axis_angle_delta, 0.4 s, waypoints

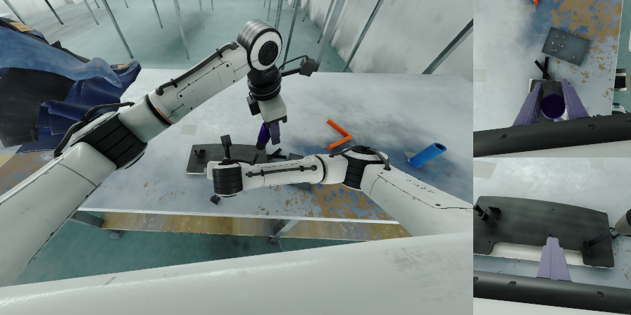R 470 -31 33, 64 -10 -76, -15 -99 0, 0. L 470 -156 178, 9 -30 -95, -99 -9 -6, 37. Base. Head -6 54. Camera 143 -8 528, 59 -6 -81, -10 -99 0

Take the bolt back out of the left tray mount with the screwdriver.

right position: 0.0 0.0 -0.1; rotation: -0.49 0.84 0.23 0.1
left position: 0.0 0.0 0.0; rotation: 0.48 -0.88 0.01 0.7; gripper: 2.7
base: 0.0 0.0 0.0
